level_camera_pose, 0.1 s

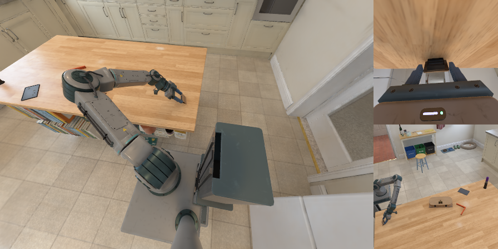R -41 627 610, 68 73 3, -5 0 100, 67. Base. Head -80 58. Camera 667, 0 85 53, 100 0 0
R490657403568573503495500600067 B500500500 E500500

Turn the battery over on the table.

R486659402556583503495500600065 E501500
